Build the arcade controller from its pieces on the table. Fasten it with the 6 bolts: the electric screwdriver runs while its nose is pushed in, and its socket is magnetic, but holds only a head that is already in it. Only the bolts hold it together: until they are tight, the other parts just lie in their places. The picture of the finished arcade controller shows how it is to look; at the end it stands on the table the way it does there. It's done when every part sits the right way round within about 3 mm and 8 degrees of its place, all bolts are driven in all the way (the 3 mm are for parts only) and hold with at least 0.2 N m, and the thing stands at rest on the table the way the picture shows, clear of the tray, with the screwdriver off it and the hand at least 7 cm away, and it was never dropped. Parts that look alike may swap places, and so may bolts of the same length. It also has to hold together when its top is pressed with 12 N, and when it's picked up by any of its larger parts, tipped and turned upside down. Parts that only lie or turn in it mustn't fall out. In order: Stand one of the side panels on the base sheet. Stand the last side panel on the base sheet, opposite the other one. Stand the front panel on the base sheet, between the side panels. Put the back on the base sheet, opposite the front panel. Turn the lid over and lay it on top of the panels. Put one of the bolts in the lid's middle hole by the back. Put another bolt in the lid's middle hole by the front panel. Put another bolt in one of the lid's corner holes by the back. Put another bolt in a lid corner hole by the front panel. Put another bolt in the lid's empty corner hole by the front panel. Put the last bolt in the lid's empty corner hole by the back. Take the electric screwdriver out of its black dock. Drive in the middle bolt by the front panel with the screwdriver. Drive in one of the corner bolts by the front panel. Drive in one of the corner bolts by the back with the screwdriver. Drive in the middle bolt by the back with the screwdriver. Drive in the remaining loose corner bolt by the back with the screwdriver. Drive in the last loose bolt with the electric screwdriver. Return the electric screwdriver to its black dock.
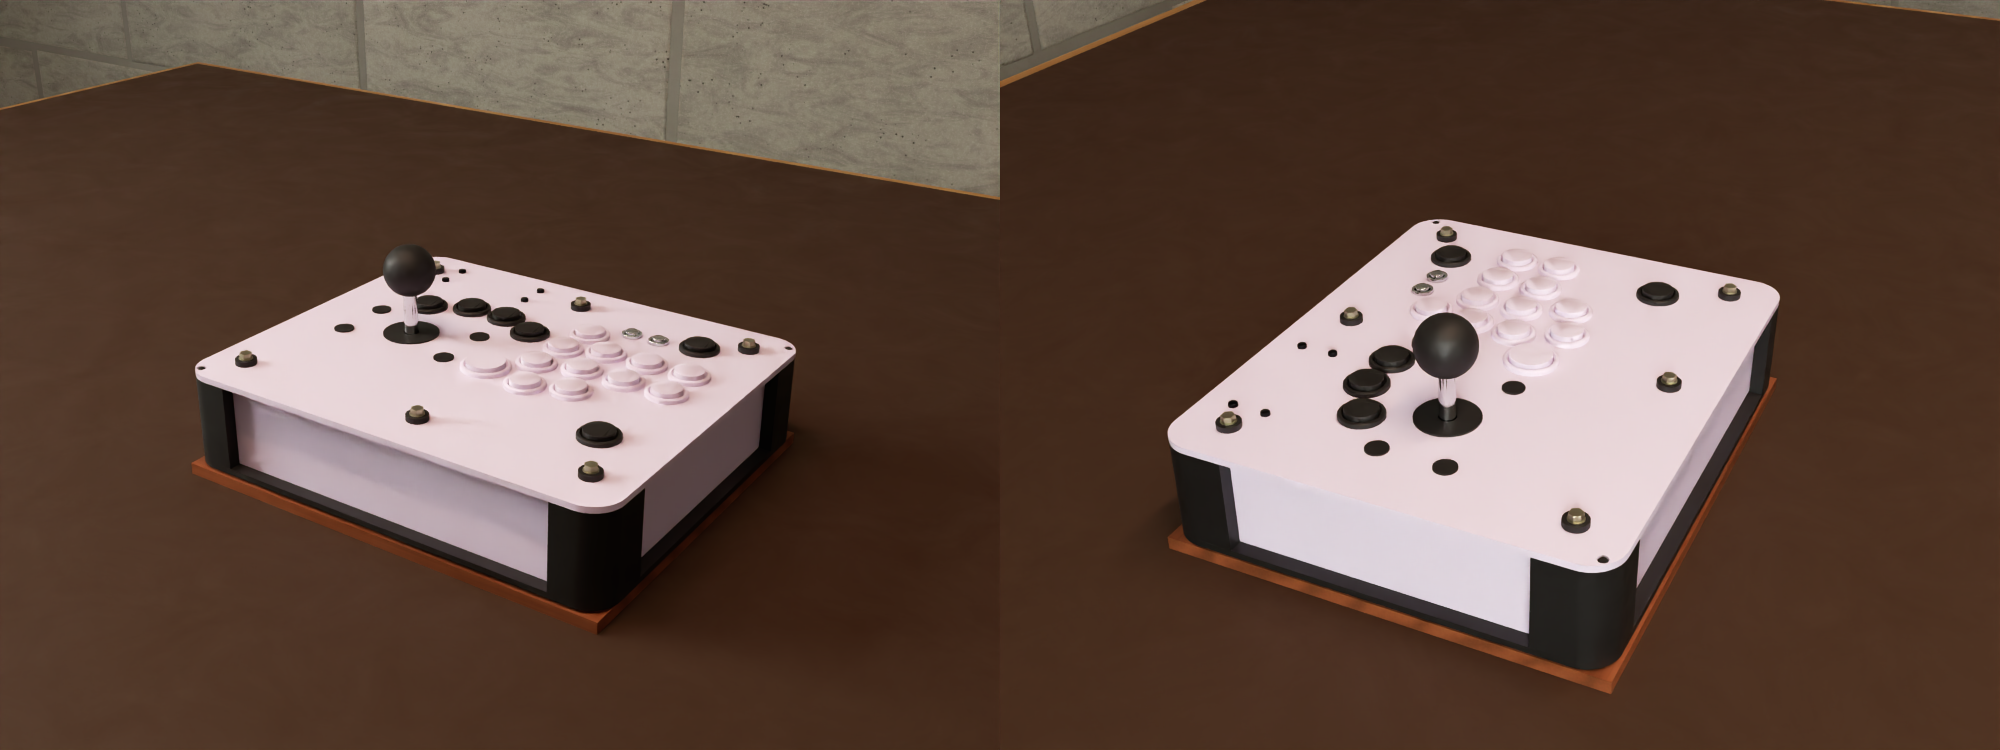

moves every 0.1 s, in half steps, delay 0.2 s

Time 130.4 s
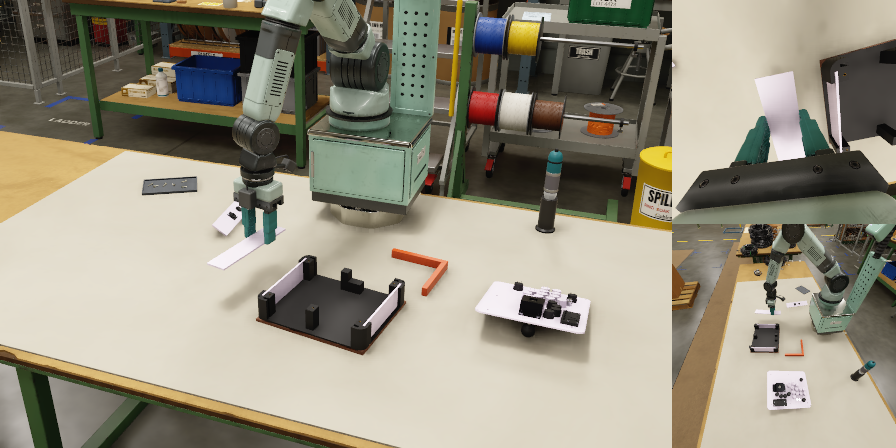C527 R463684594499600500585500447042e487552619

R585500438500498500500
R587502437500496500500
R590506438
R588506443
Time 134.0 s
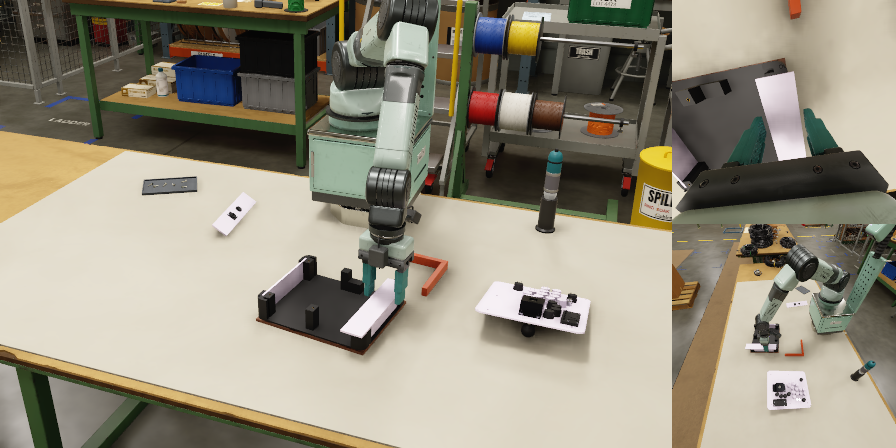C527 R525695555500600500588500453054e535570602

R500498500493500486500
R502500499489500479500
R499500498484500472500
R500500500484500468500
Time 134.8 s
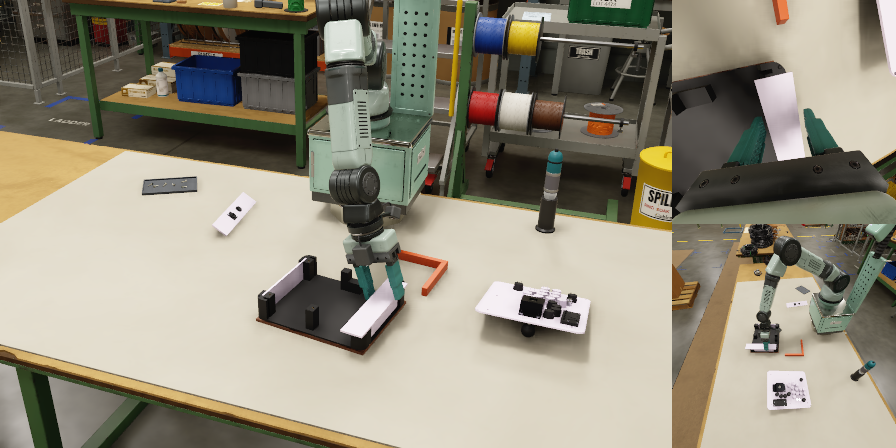C527 R526695555530594484583466455054e505568602

R502498499481500463500
R502498499482500464500
R500498500482500464500
R502498499481500463500
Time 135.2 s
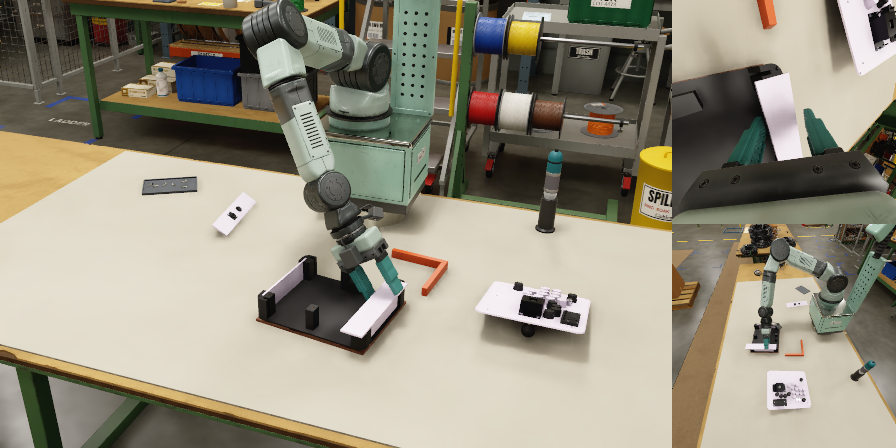C527 R526695555552581472571441462054e472578608

R502500499480500465500
R502500499482500464500
R502498499484500468500
R500500500485500472500
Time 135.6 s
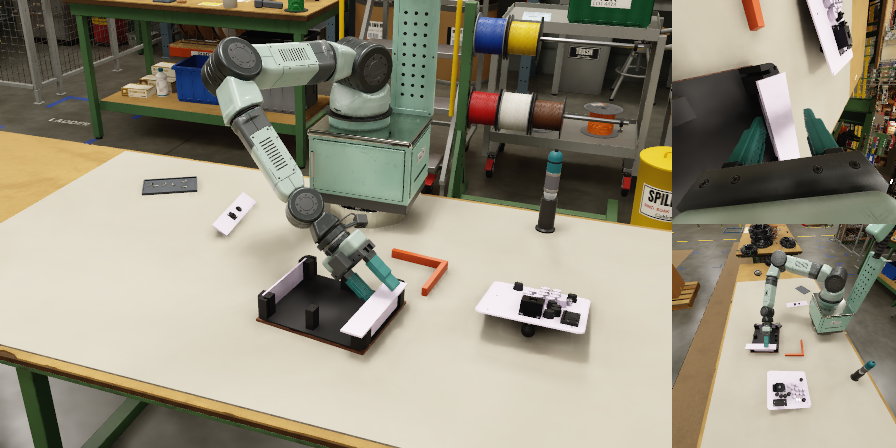C527 R526694555570560462553420471054e448600620

R501500502489500479500
R501500502494500488500
R501500502496500493500
hold
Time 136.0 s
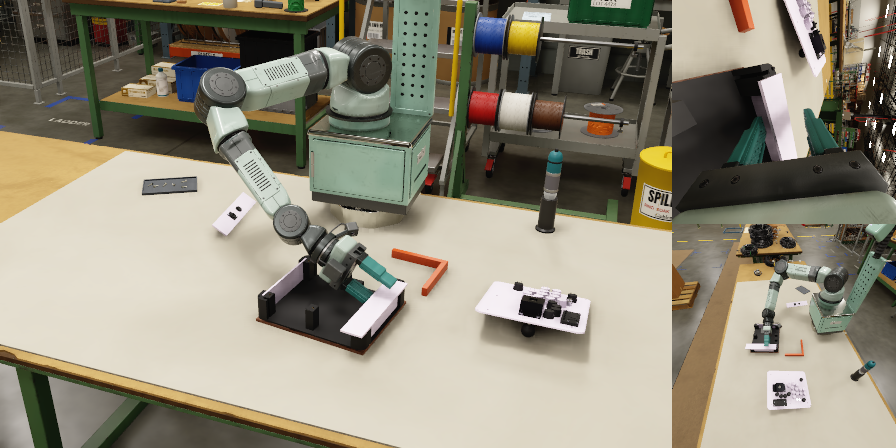C527 R526694555580543457538410480054e440618630

hold
R500500500500500500460
R500500500500500500460
R500500500500500500460
R500502500500500500460
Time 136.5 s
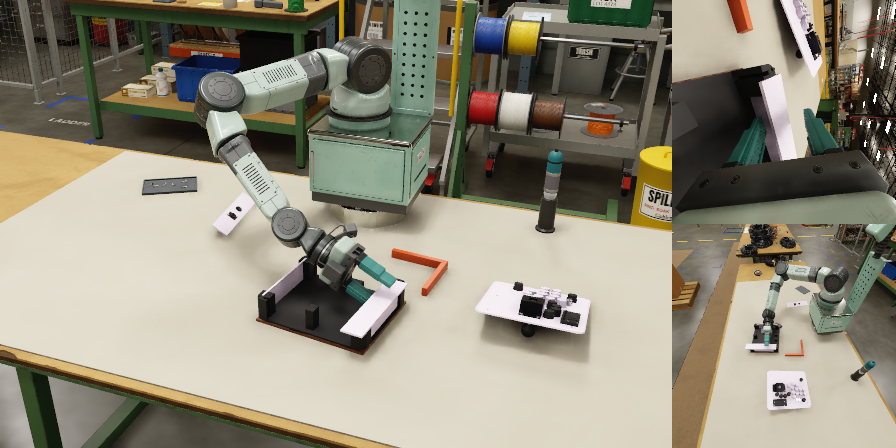C527 R526694555581540457536409481054e439621631

R500502500500500500463
R500500500
hold
hold
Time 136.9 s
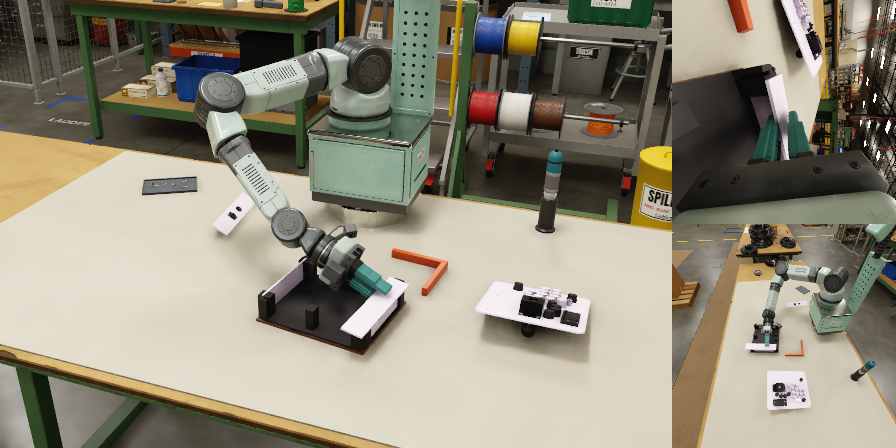C527 R526694555581540457535408481008e439621631

hold
R496504502
R496502502
R496498502
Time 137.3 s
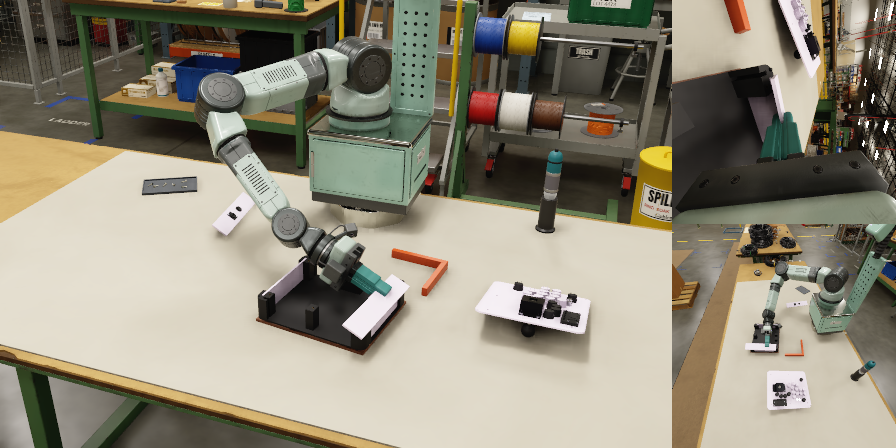C527 R527693555581539457535408481002e439621631

R498494501
hold
hold
hold
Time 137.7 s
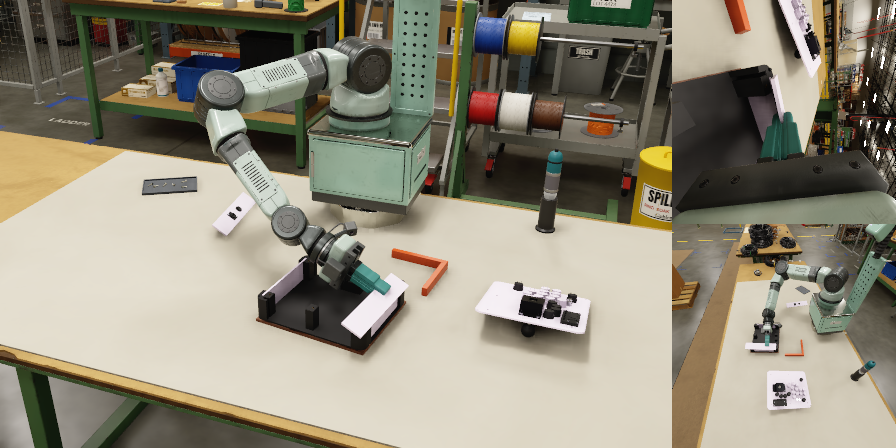C527 R526693555581540457536409481002e439620631

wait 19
R500498500
R500492500
R501482502499500503500
R499472503498498505500
R494462505497496511500
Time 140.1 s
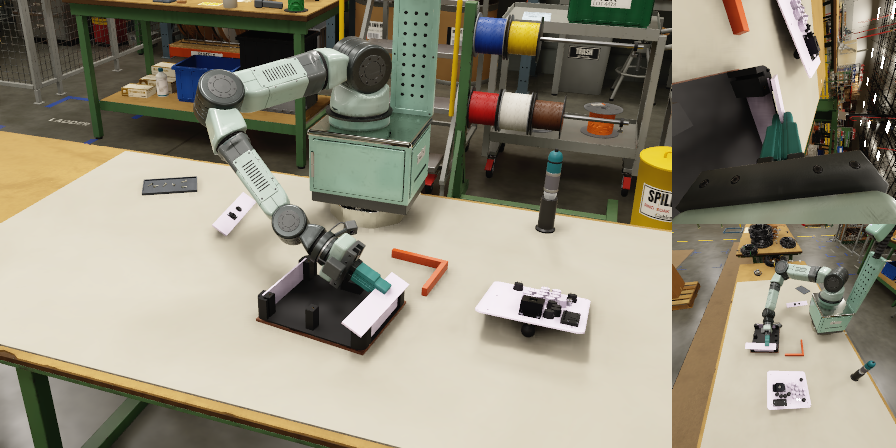C527 R526692555581540457536409481002e439619631

R489456510493492517500
R488454515491490522500
R487456518490486528500
R485460519489484531500
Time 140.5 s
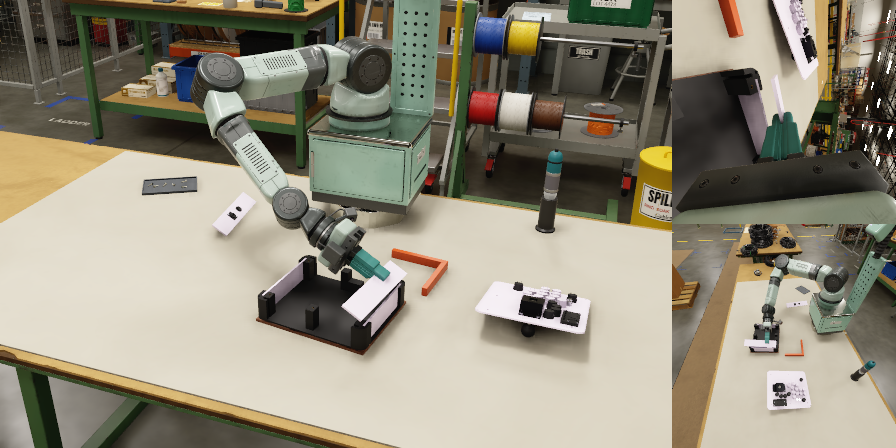C527 R525684556578546458543411485002e438609632

R485464519490482532500
R486470521490482532500
R483476520490480532500
R481480521491480531500
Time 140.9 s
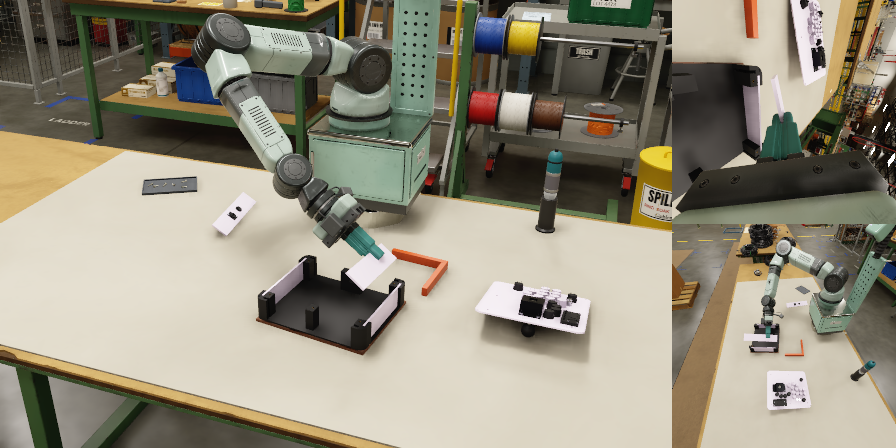C527 R522676560571559462563422497002e443588631

R482482523493480530500
R483482524491478531500
R482486523493476530500
R482490523495476530500
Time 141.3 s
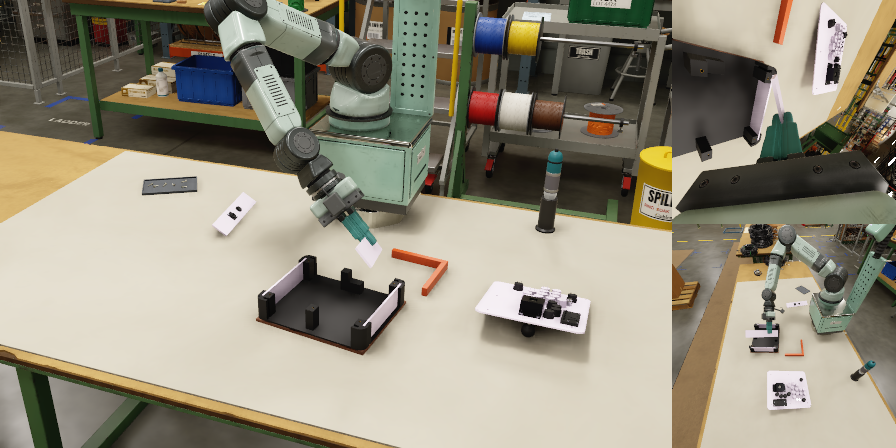C527 R519671565561572467578439512002e452570631

R482494523497474529500
R481496521497474529500
R482500518497474529500
R483502520499474528500
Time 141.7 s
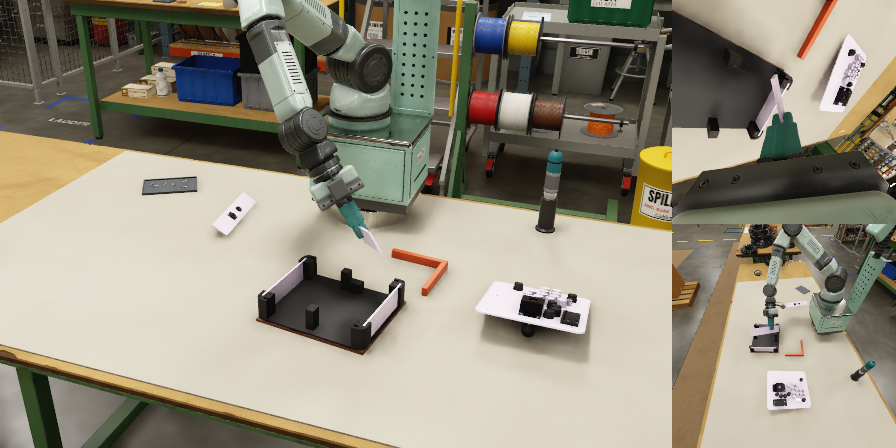C527 R515669570549583474586458530002e463557631

R484506522500472527500
R482508523500472527500
R483510524502472526500
R483512524504472525500
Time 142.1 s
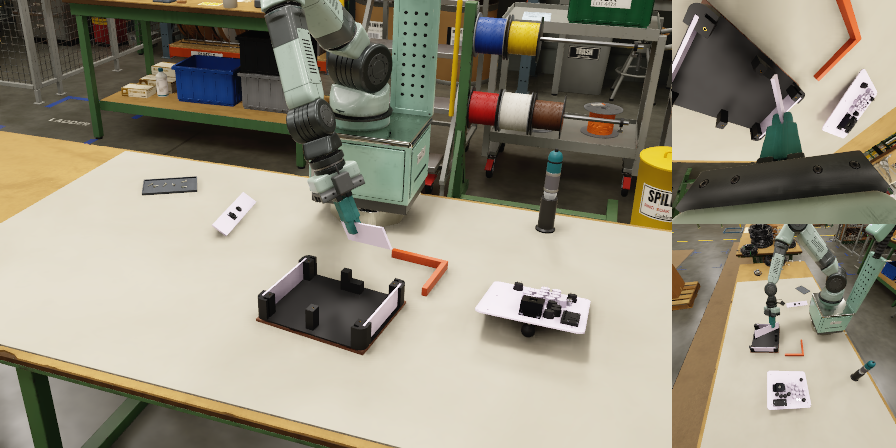C527 R511669574536591481585476547002e475549630

R482516523504470525500
R482518523504470525500
R480522522506470524500
R480528522507470523500
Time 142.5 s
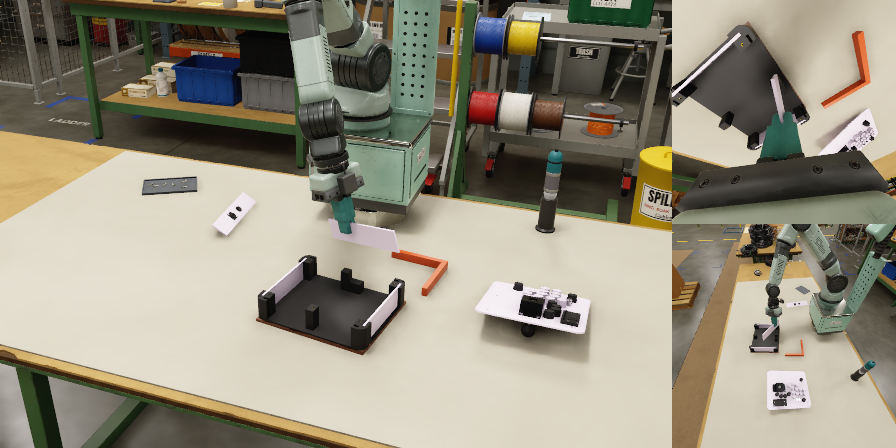C527 R507672579521597489575491565002e486545627

R480532522508472520500
R482534523508472520500
R485536519507476519500
R489536513505482513500
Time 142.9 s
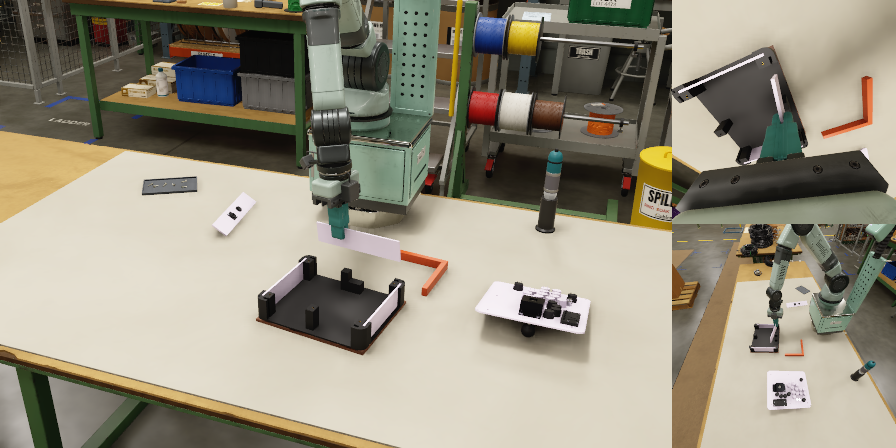C527 R503678584507600497560498580002e495546622

R493534508505488509500
R496528506503494505500
R499516503501498502500
hold
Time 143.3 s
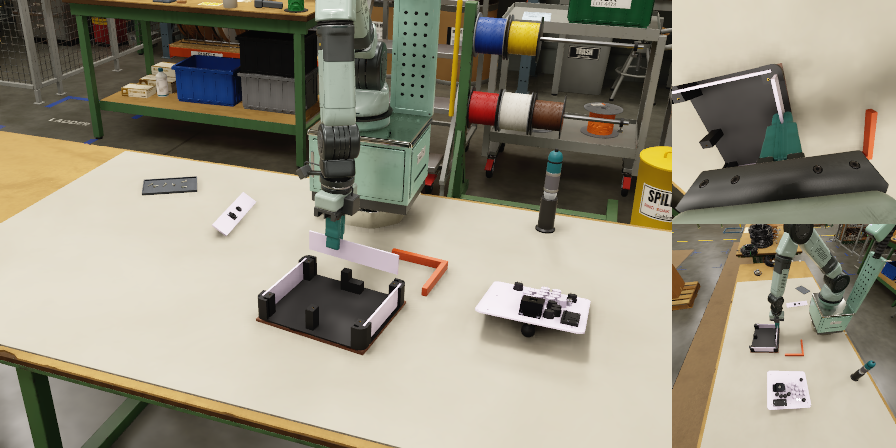C527 R501685587496600502548500588002e502551616

hold
hold
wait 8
R502504499
R504508498
